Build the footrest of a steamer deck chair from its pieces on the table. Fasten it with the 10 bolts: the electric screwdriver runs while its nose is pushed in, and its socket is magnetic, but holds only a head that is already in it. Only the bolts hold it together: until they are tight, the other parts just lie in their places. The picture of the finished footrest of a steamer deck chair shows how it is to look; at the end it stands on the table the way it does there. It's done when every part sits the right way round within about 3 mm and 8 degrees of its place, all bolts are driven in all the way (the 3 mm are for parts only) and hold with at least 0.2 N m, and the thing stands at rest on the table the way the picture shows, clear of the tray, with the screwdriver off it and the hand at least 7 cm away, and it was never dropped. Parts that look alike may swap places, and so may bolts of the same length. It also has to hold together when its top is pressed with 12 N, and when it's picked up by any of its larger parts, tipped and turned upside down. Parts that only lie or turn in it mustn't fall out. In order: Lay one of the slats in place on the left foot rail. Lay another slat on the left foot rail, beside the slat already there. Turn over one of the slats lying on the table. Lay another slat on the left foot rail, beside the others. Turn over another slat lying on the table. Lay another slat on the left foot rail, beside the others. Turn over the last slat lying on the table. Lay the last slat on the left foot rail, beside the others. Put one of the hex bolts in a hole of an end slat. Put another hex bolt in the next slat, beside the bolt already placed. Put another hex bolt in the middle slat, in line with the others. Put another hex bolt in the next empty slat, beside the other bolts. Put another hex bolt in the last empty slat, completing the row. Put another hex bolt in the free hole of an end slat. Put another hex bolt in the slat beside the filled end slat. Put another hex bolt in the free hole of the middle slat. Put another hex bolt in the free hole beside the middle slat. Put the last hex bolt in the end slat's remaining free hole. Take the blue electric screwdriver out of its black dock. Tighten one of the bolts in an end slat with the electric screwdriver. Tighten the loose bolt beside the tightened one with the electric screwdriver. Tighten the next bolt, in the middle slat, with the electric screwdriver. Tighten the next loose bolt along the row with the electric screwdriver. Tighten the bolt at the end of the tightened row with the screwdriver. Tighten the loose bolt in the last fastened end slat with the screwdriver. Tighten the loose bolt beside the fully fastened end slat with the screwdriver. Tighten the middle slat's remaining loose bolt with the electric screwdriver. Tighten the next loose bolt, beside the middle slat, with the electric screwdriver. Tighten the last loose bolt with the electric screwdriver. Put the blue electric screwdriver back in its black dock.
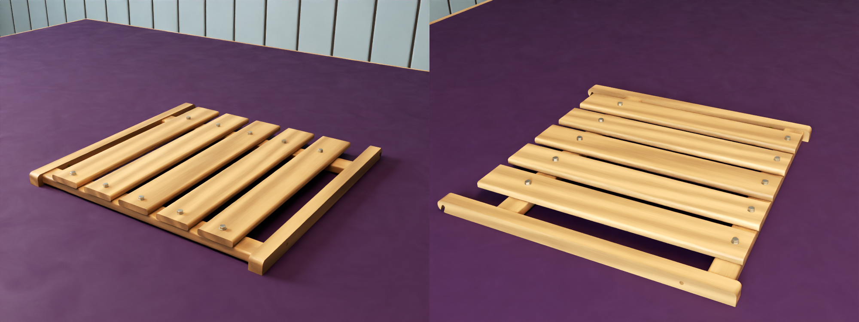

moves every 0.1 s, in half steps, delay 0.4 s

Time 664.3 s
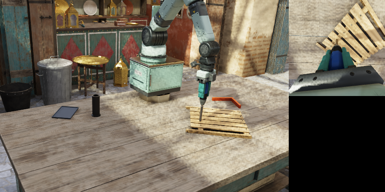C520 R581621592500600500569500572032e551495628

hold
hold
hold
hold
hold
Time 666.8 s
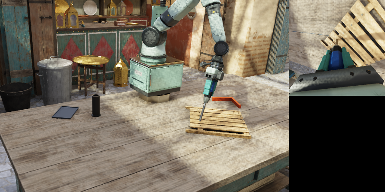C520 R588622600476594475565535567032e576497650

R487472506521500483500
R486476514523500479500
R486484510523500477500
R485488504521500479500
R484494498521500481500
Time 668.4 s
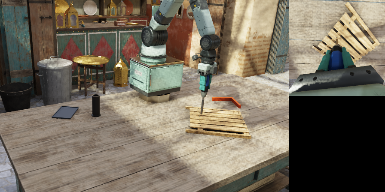C520 R584615603500600500570500572032e552489638

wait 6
R498502502
R491510505
R487516506
R491514505
R496510501
R500508500
R500508500
R500506500
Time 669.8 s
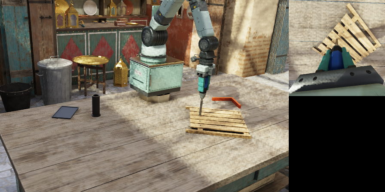C520 R582618604500600500570500572032e553490637

hold
R500506500
R500506500
R500506500
R500506500
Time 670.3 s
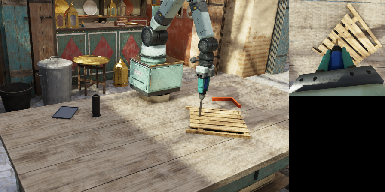C520 R582619604500600500570500572032e553491637

hold
R500508502500500500500
hold
hold
hold
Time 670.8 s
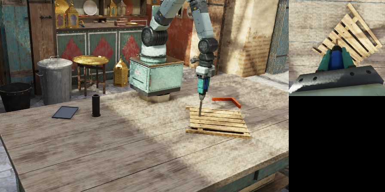C520 R582619604500600500570500572032e554491636

R500506500
R500508500
hold
hold
hold
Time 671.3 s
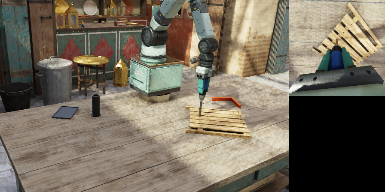C520 R582620604500600500570500572032e554491636

hold
R500508502
hold
hold
hold
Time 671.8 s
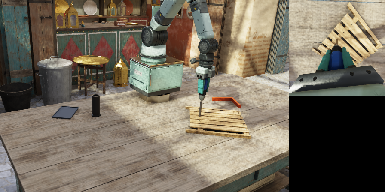C520 R582620604500600500570500572032e554491636

hold
hold
R498508500
hold
hold
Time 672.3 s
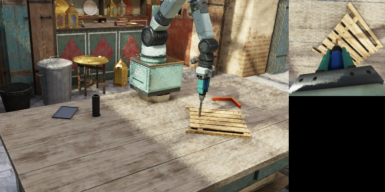C520 R582620604500600500570500572032e554491636

hold
hold
hold
R500508500
hold
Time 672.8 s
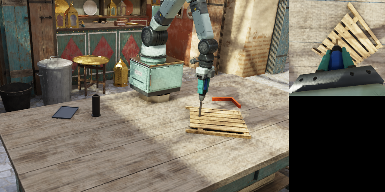C520 R582620604500600500570500572032e554492636

hold
hold
hold
hold
hold
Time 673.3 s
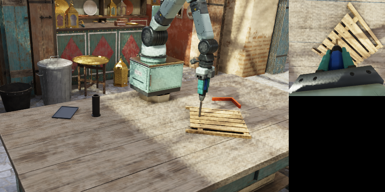C520 R582620604500600500570500572032e554492636

hold
R500508502
hold
hold
hold
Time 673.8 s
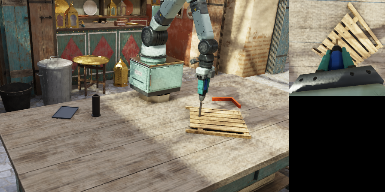C520 R582621604500600500570500572032e554492635

hold
hold
hold
hold
R500508500
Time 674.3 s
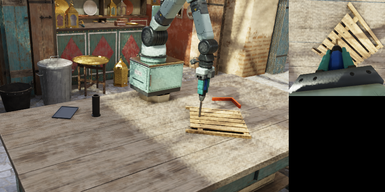C520 R582621604500600500570500572032e554492636

hold
hold
hold
hold
hold
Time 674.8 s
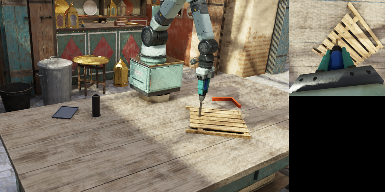C520 R582621604500600500570500572032e554492636

hold
hold
hold
hold
hold
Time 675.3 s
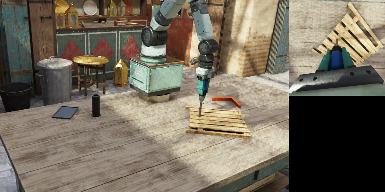C520 R582621604500600500569500572032e554492635

hold
R500504502
R503498506495500503500
R509494511491500509500
R515498520486500516500
R521504525481500520500
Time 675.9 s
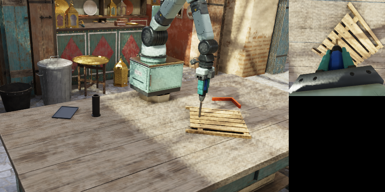C520 R582621604500600500570500572032e555492635

R526506530479500523500
R526508530479500523500
R524510530479500521500
R521506525483500518500
R516500516488500513500
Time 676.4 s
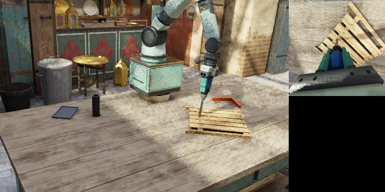C520 R586620608488598487568518571032e565492646

R509490507
R498478500505500495500
R490470501516500486500
R485470506521500481500
R486478512523500479500
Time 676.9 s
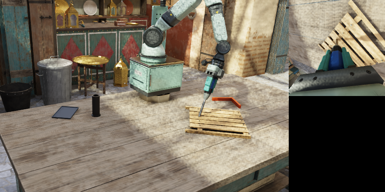C520 R591622614472592471563540566032e582498664

R485486510523500477500
R483490504521500479500
R484492498519502480500
R489496494516500486500
R490498497511500491500
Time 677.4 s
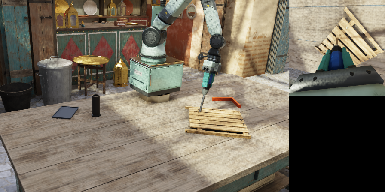C520 R588616616486598486568520571032e569490657

R494498499505500495500
R498498500
hold
hold
hold
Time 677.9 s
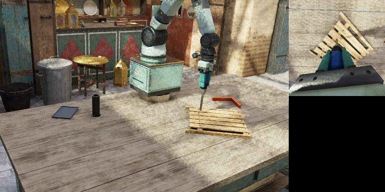C520 R585615615499600500570501572032e556487646

hold
hold
hold
hold
hold
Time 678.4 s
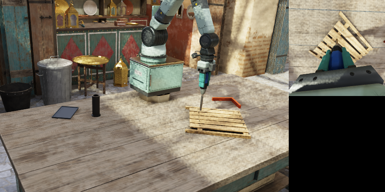C520 R585615615500600500570500572032e555487646

hold
R500500502
R493508505
R486514510
R489514509
R495510503
R500510500
R500510500
R500508500500500500500
hold
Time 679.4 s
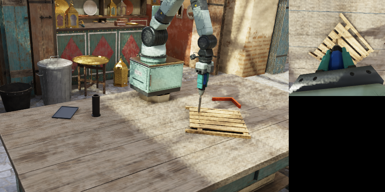C520 R583618617500600500570500572032e556487645

hold
R498506500
hold
R500506500
R500506500
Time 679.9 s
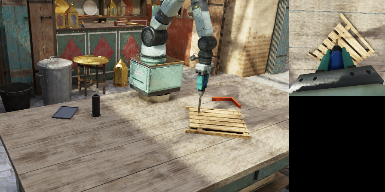C520 R583619617500600500570500572032e556488644

hold
R500506500
hold
R500506500
hold
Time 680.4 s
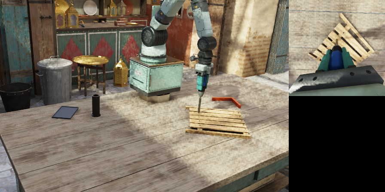C520 R583619617500600500570500572032e556488643

R498508500
hold
hold
hold
R500506500
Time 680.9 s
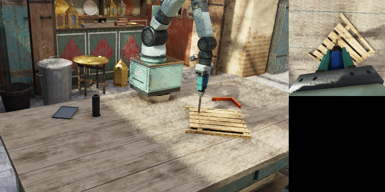C520 R583620617500600500570500572032e557488643

hold
hold
hold
R500508500
hold
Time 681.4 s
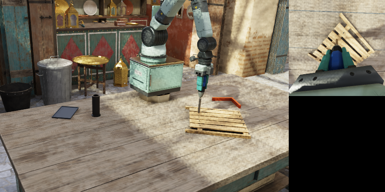C520 R583620617500600500570500572032e557489643

hold
hold
hold
hold
hold
